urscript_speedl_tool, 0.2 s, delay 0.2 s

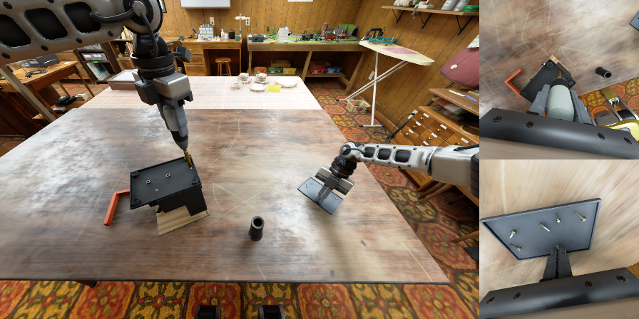R 308 544 317, -29 91 -29, 70 0 -71, 2. L -151 221 322, 0 100 0, 82 0 -57, 37. Base. Head 0 46. Camera 562, 0 72 70, 100 0 0

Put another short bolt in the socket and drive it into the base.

speedl(in_tool([0.000, 0.000, 0.000, 0.00, 0.00, 0.00]), a=5) # right
rq_move(255) # right
speedl(in_tool([0.004, -0.002, 0.000, 0.00, 0.00, 0.00]), a=5) # left
rq_move(193) # left
set_base([0.000, 0.000, 0.00])
set_head([0.00, 0.00])
